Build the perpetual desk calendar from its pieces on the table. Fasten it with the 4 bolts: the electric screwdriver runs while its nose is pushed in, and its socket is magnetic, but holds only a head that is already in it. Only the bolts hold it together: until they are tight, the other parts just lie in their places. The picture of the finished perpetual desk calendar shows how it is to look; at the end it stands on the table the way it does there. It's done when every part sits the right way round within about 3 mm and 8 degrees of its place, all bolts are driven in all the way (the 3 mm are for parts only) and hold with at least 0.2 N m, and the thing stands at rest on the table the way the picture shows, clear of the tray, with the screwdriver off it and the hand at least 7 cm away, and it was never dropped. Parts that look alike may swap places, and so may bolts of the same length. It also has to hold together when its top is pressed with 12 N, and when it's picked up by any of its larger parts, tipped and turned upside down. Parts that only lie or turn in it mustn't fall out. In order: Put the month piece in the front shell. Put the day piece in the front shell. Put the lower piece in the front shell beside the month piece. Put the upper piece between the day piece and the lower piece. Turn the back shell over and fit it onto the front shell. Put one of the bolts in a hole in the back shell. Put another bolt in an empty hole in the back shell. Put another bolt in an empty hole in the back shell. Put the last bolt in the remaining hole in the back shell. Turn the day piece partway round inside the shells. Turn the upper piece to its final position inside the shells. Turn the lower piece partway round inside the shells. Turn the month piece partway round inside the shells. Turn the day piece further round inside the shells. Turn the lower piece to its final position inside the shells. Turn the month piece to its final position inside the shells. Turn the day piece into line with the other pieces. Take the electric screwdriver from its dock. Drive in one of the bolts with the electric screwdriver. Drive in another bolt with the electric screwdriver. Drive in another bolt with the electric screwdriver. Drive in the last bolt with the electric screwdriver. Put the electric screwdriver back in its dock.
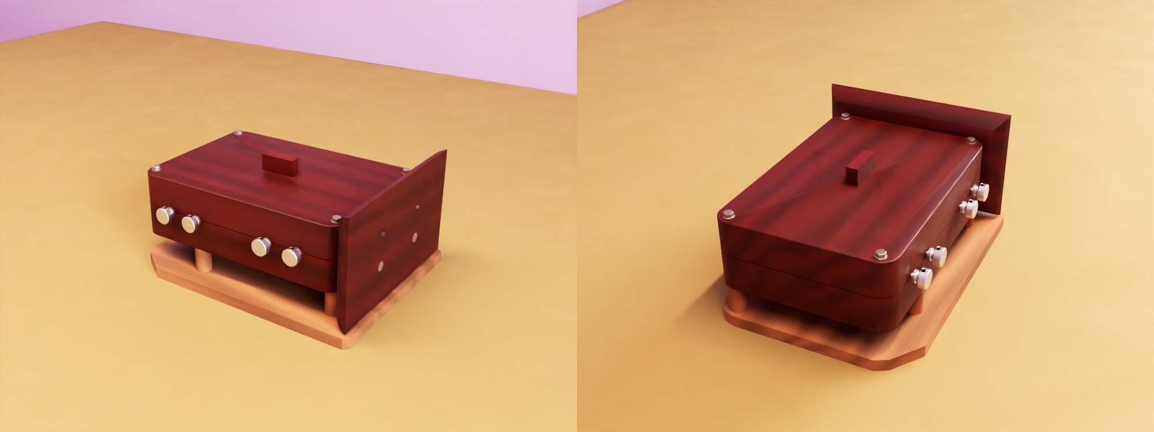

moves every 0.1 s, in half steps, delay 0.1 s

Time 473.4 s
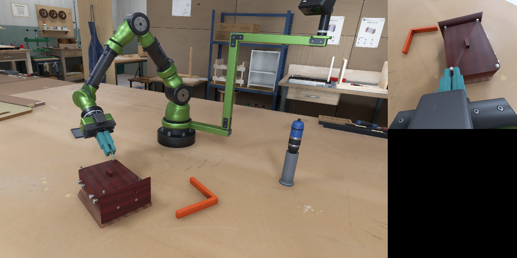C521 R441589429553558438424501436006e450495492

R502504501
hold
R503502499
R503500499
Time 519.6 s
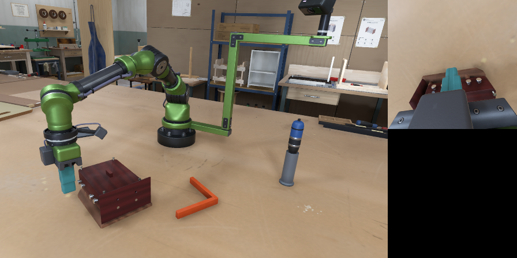C521 R426596389500600500435500576000e470521450

hold
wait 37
R498502504
R498502510e507498499
R496502520
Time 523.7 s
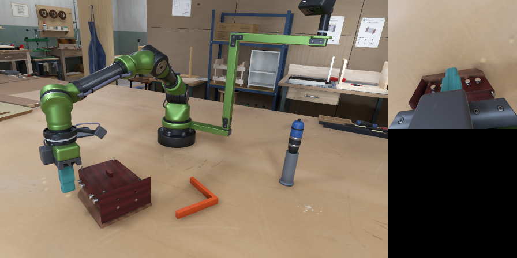C521 R426596389499600500435500576000e470521450

R495502528
R493502536
R493504543
R493504543
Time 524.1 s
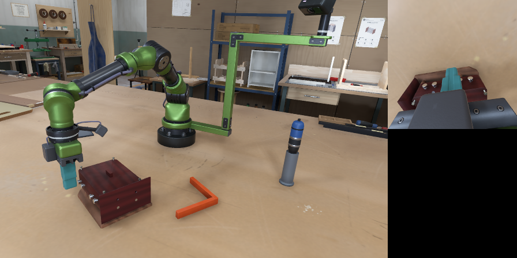C521 R425597395500600500435500576000e472517452

R493504538
R494504530
R496504520
R498504510
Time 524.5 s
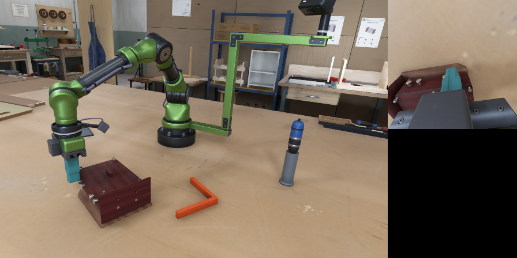C521 R423598403499600500435500576000e473512456

R500508504
R500508500
R500508500
R500506500
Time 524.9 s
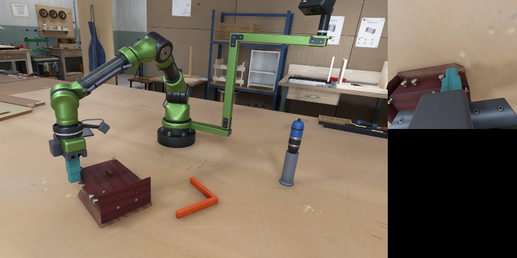C521 R423599404500600500435500576000e473512456

hold
R503504497
hold
R503504497
